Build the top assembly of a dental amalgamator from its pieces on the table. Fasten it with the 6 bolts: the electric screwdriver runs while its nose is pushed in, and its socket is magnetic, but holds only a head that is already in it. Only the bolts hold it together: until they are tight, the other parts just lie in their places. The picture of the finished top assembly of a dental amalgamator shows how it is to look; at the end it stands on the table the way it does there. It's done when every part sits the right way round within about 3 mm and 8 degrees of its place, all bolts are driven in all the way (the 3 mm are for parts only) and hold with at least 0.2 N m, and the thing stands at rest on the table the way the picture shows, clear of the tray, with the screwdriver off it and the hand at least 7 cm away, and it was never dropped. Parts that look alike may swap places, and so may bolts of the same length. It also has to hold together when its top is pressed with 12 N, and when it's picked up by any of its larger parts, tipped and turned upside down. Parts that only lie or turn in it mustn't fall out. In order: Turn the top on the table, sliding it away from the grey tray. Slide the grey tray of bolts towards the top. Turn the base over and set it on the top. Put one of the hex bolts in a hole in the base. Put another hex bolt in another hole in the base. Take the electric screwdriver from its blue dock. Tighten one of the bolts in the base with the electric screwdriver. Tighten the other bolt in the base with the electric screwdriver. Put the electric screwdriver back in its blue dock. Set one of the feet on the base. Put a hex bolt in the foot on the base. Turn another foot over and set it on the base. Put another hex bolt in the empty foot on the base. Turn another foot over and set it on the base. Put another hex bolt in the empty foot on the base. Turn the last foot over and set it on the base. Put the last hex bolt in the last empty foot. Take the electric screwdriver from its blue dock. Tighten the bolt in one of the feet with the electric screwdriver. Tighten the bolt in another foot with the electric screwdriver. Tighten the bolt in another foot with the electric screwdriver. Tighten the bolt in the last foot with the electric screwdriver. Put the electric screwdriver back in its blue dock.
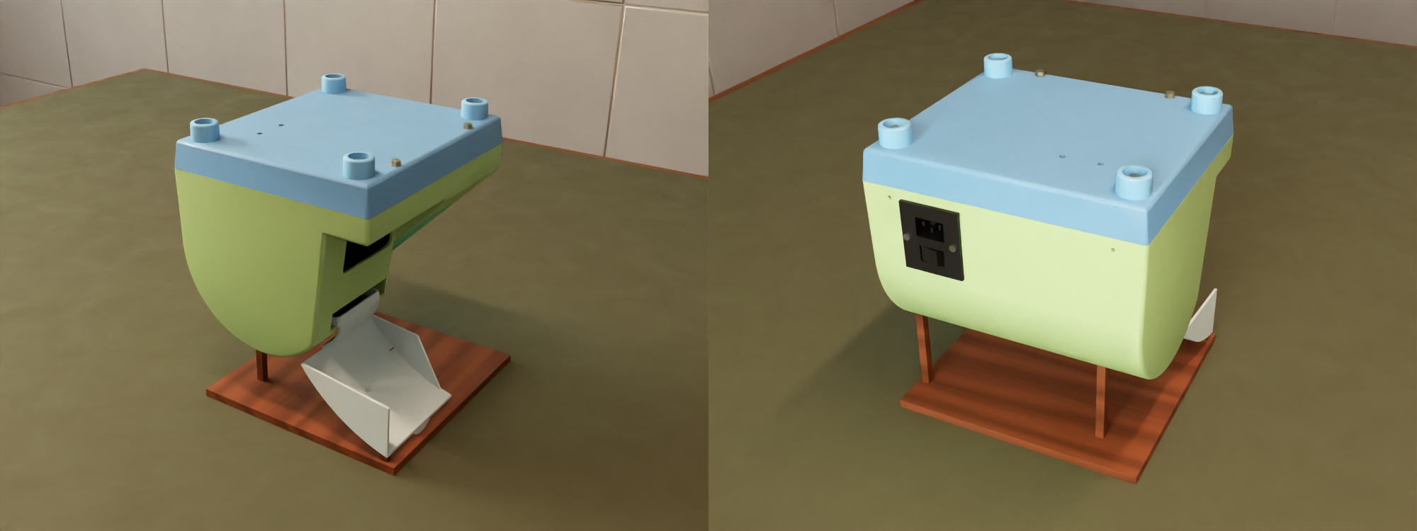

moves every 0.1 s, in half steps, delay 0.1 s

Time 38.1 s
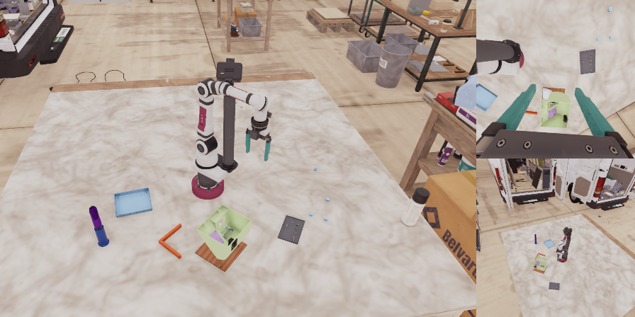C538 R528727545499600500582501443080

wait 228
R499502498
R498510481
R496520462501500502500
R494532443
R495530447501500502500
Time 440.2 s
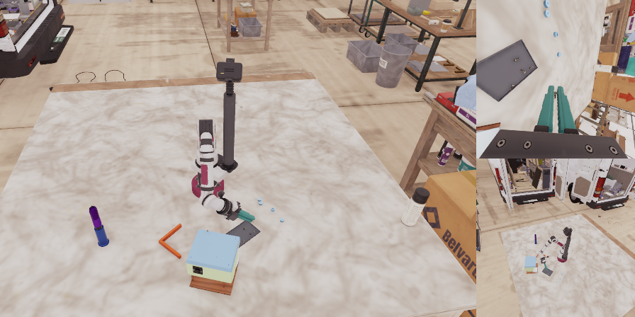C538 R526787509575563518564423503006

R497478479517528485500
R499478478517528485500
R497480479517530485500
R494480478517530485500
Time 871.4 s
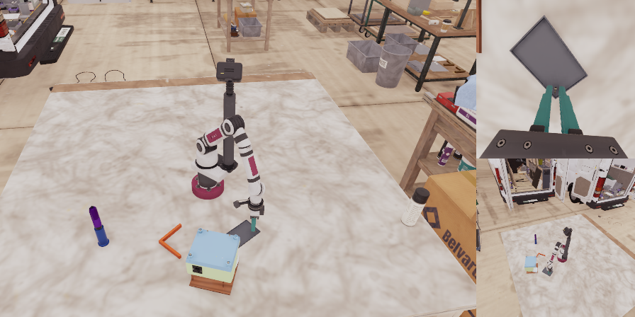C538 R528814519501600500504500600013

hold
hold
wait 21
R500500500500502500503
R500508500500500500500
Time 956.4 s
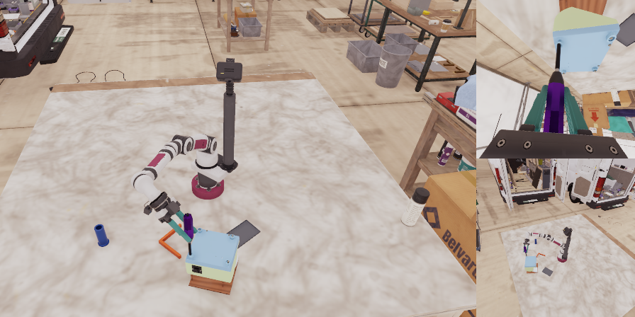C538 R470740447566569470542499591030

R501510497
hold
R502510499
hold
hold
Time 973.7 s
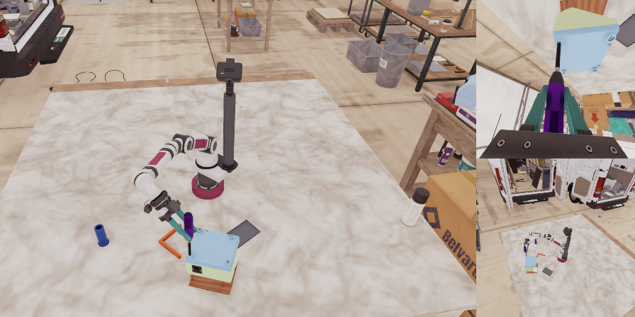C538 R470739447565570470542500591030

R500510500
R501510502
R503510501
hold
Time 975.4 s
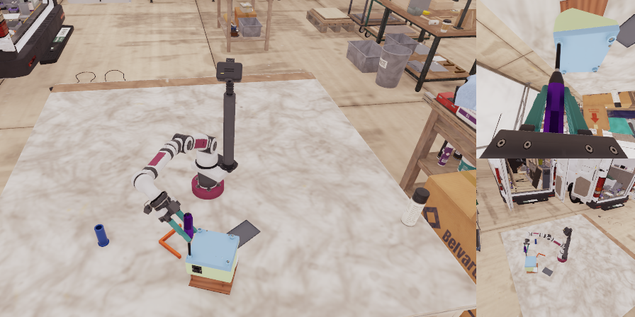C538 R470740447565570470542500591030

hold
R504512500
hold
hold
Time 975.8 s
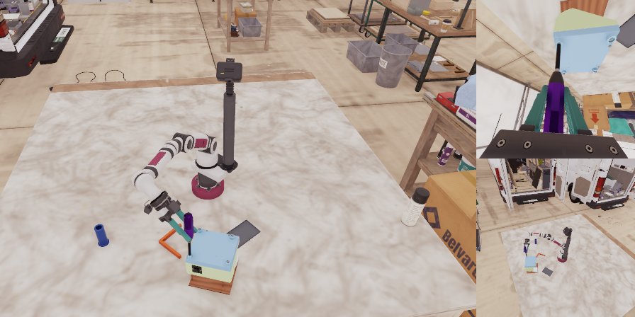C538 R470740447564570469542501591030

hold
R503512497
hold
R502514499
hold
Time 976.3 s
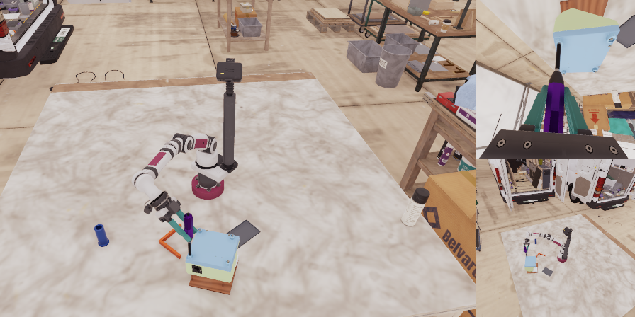C538 R470740447564570470542500591030

hold
hold
R504516498
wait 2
R502516499
hold
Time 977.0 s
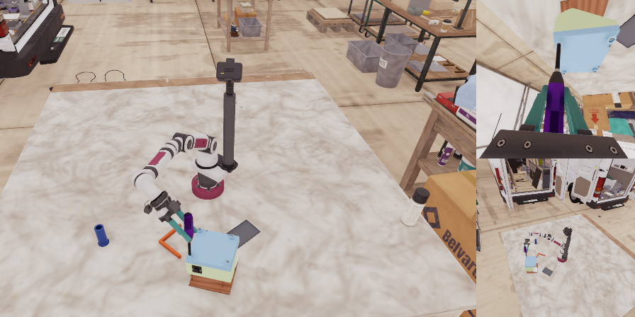C538 R470740447565570469542501591030

hold
R504518498
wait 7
R504520498
hold
R500500500500500500500
hold
hold
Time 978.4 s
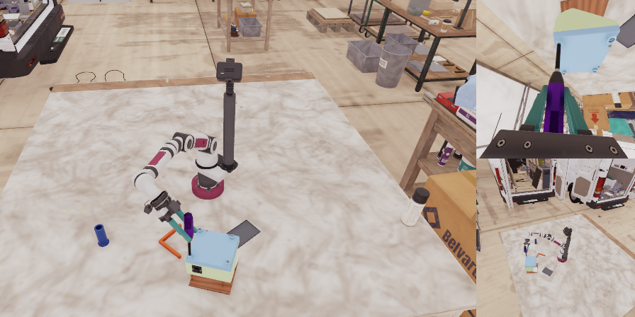C538 R470740447565570469542501591030

hold
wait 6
R500500500
R500490500
R500482500
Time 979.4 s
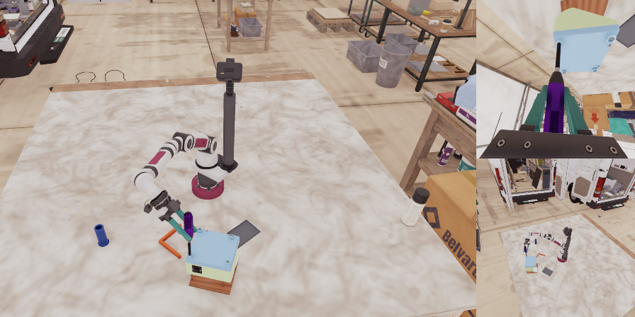C538 R470739447565570469542501591030

R502476499
R500480500
R500484500
R499488498
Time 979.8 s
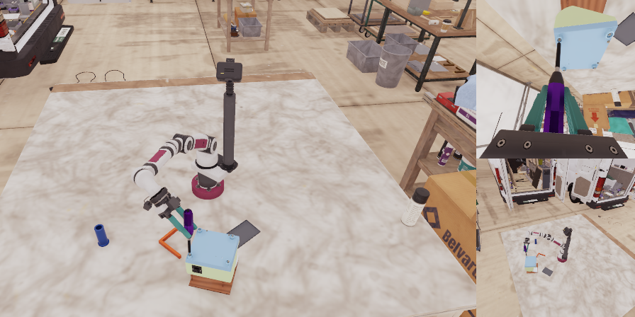C538 R470736447564570469542501591030

hold
hold
hold
R501498502
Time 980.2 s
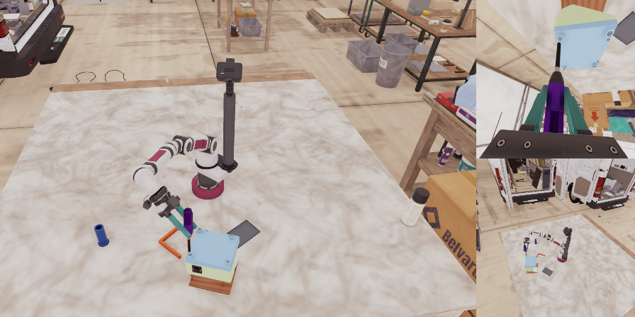C538 R470734447564570469542501591030

hold
R500498500
hold
hold
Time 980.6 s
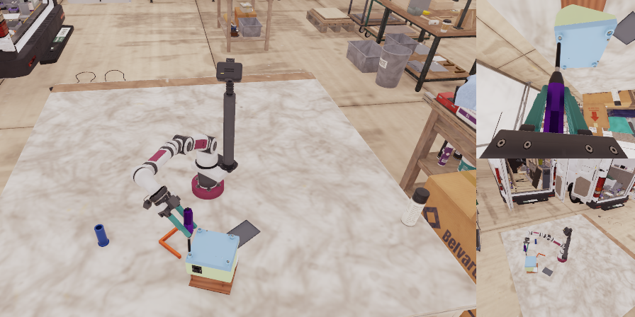C538 R470734447564570469542501591030

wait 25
R500502500
R501510502
R499516503
R499520503
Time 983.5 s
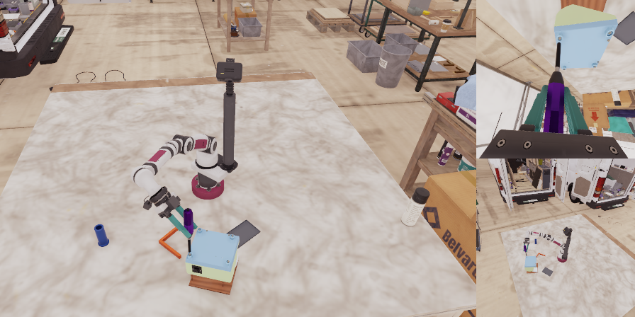C538 R470735447565570469542501591030

R498516501
R500510500
R500506500
R500504500
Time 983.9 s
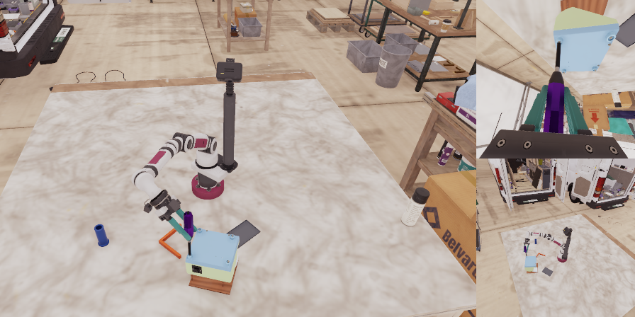C538 R470739447565570469542501591030

R500504500
hold
R500504500
hold
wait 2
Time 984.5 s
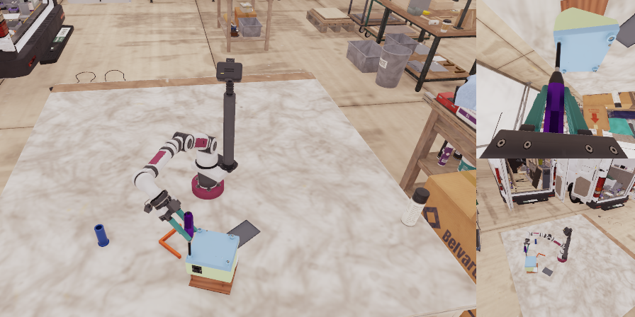C538 R470739447564570469542501591030

hold
hold
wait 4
R500506500
R500508500
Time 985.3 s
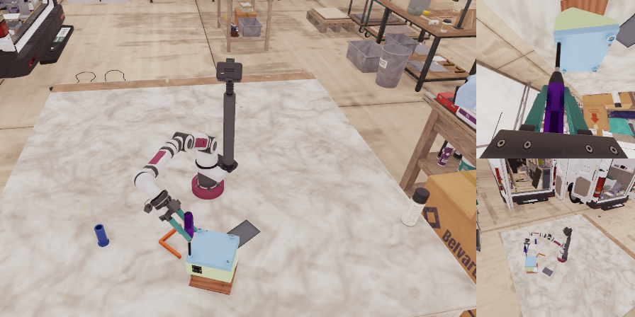C538 R470739447564570469542501591030

R500510500
R502510499
R502510499
R502510499
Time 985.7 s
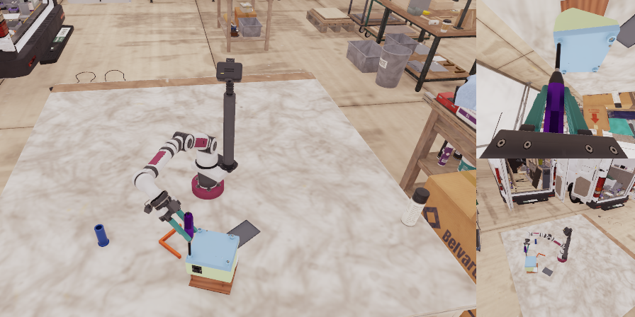C538 R470740447564570469542501591030

R502510499
hold
hold
R503510501
hold
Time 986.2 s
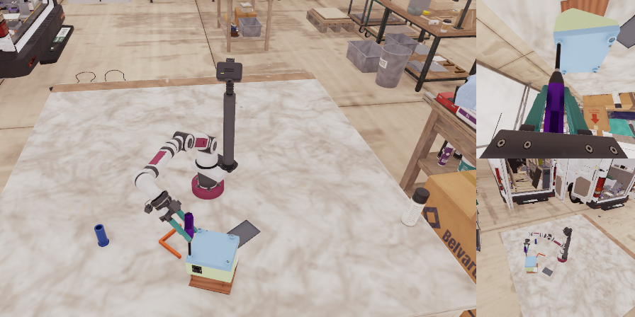C538 R470740447564570469542502591030

hold
R502512499
R500512500
R499512498
hold
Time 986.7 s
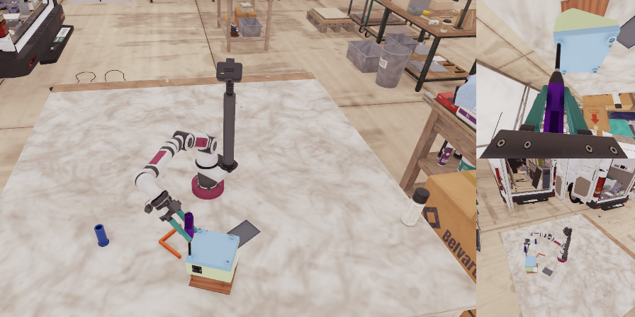C538 R470740447564570469542502591030

hold
R501512497
hold
hold
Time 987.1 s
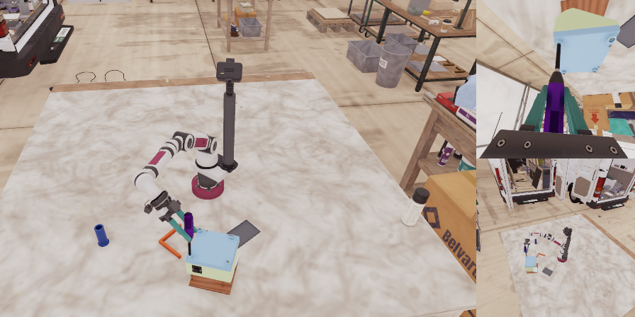C538 R470740447564570469542501591030

R504512498
R502514499
R502514499
hold
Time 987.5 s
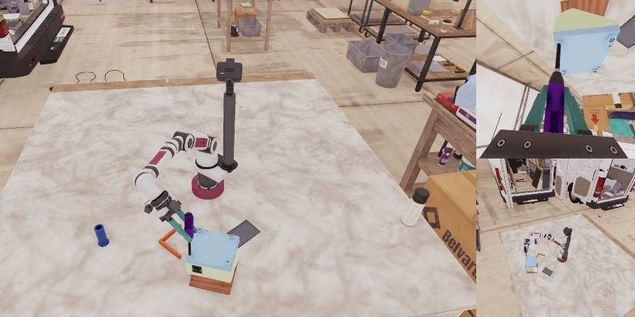C538 R470740447564570469542502591030

hold
hold
R501516497
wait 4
R502518499
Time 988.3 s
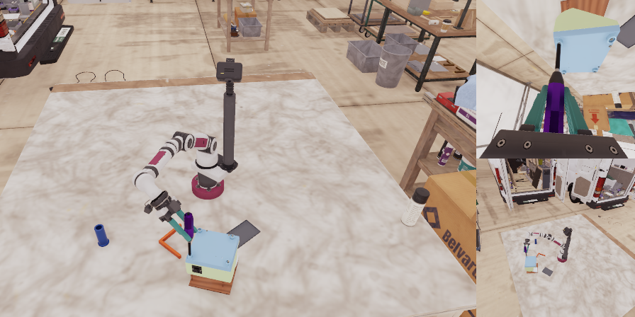C538 R470740447564570469542502591030

hold
hold
R502500499
hold
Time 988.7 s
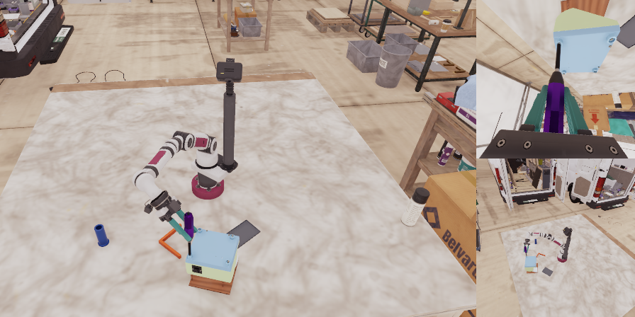C538 R470740447564570469542502591030

R500502500
hold
hold
hold
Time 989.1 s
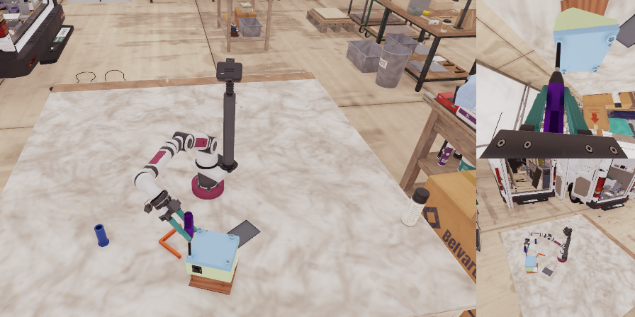C538 R470740447564570469542502591030

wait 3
R502504499
R502498499
R502488499
R501482497
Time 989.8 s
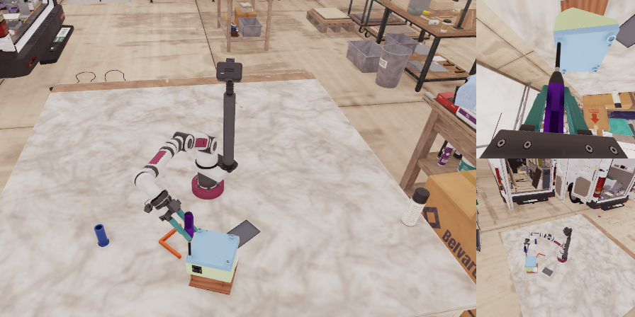C538 R470739447564570469542501591030

R500478500
R500480500
R500484500
R502492499
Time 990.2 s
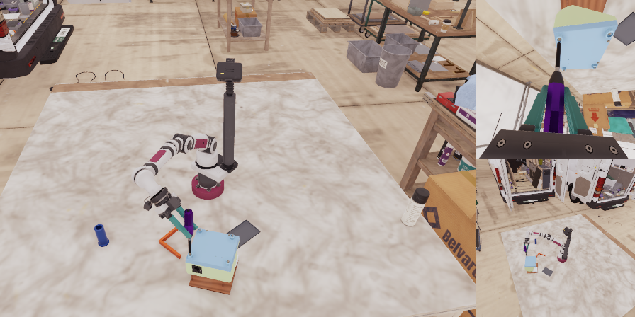C538 R470736447564570469542501591030

hold
hold
R498498501
hold
hold
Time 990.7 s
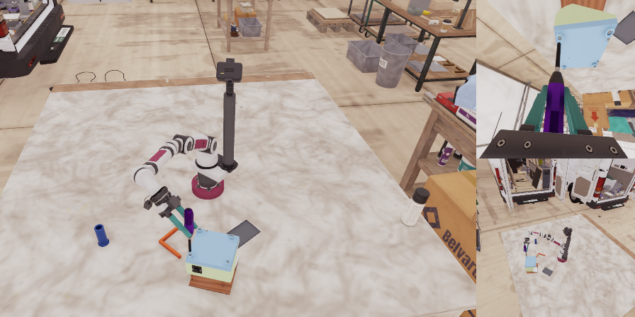C538 R470735447565570469542501591030

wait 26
R500504500
R499510503
R499516503
R499518503
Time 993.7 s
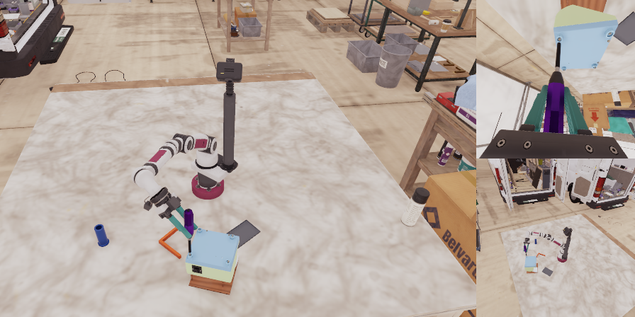C538 R470736447565570469542501591030

R499516503
R500510500
R500506500
R500506500
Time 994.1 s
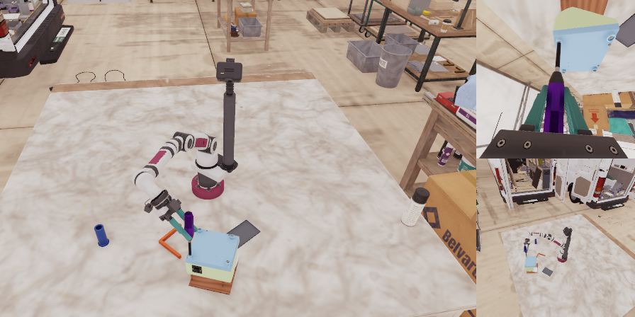C538 R470739447564570469542501591030

hold
hold
hold
hold
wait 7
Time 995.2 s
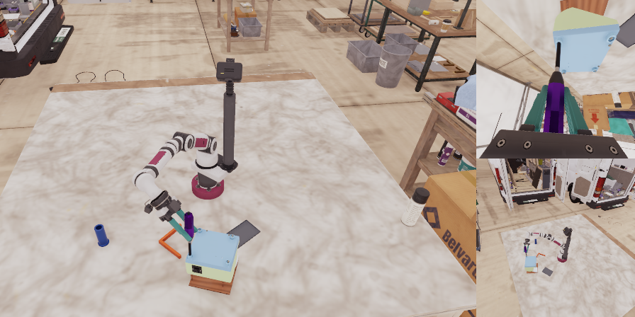C538 R470740447565570469542501591030

hold
R500502500
R500504500
R500506500
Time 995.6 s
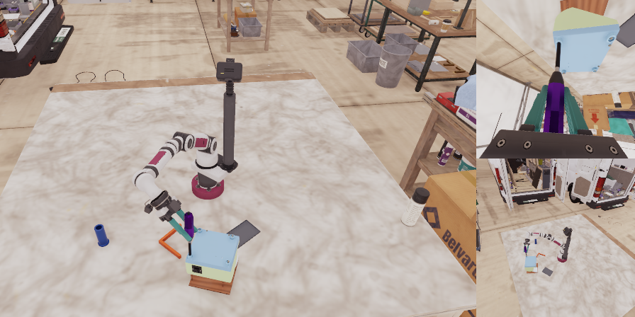C538 R470740447565570469542501591030

R500508500
R502508499
hold
R502506499
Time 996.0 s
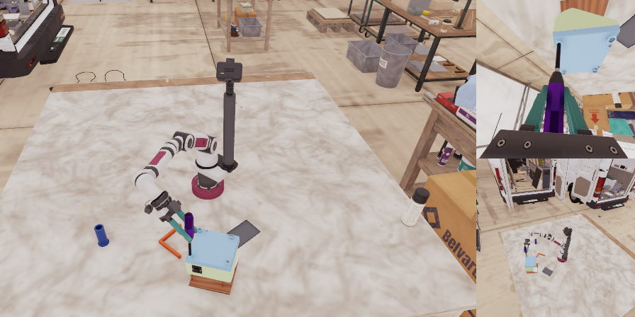C538 R470741447564570469542501591030

hold
R501506497
hold
hold
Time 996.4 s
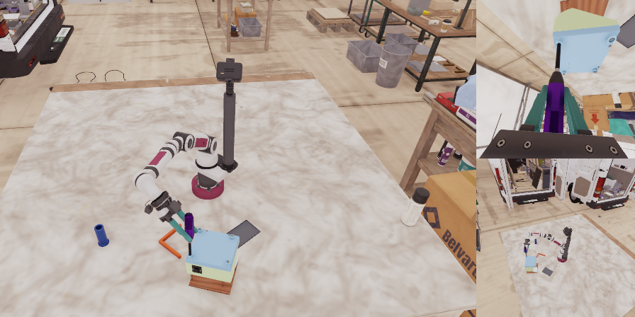C538 R470741447564570469542501591030

R502506499
hold
R503506501
hold
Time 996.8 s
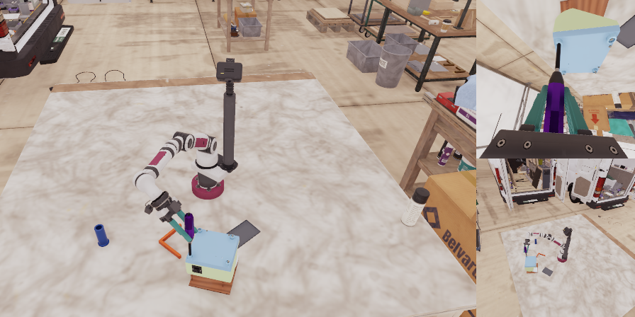C538 R470741447564570469542501591030

R500506500
hold
R499506498
hold
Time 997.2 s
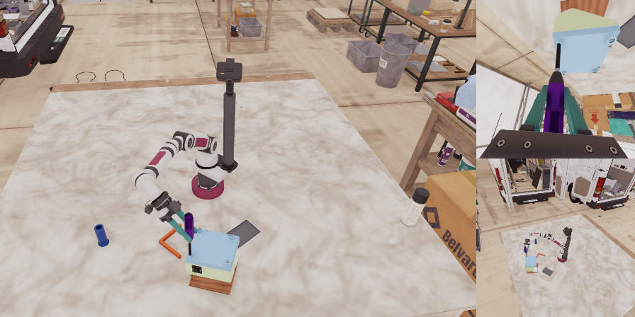C538 R470741447564570469542501591030

hold
R501506497
hold
R502506499
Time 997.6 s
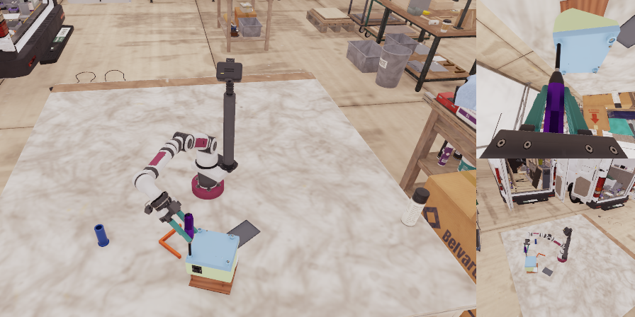C538 R470741447564570469542501591030

R502506499
hold
hold
R500506500
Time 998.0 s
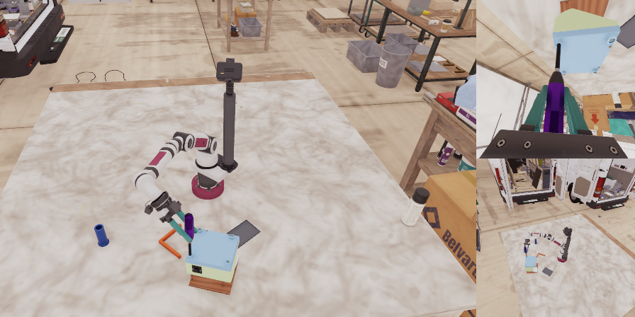C538 R470741447564570469542501591030

hold
hold
R502506499
hold
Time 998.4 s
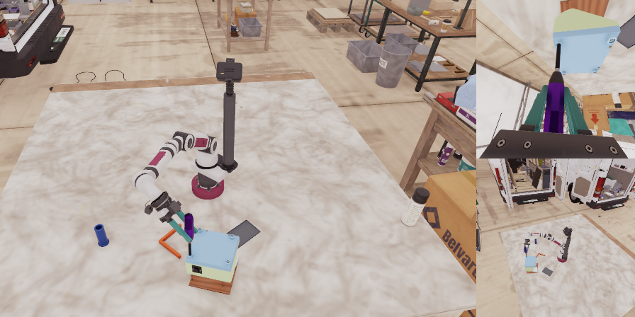C538 R470741447564570469542501591030

R502506499
hold
hold
hold
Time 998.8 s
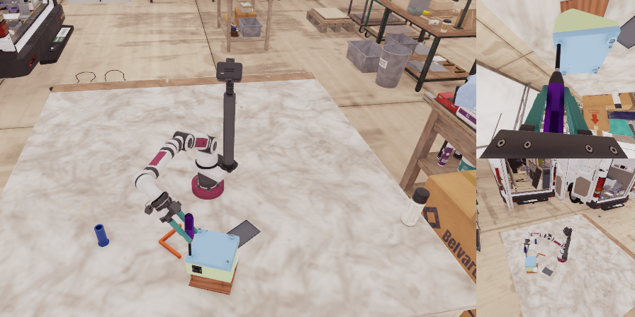C538 R470741447564570469542501591030

R502506499
hold
R502506499
hold
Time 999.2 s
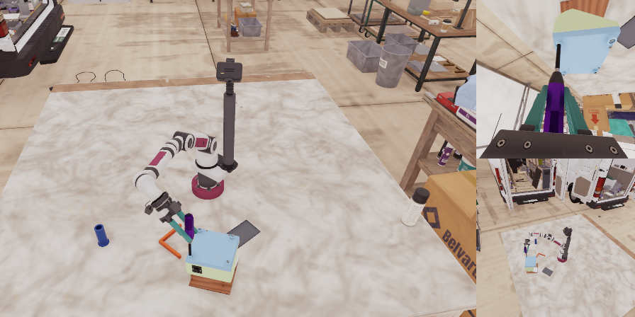C538 R470742447564570469542501591030

R502506499
hold
R500506500
hold
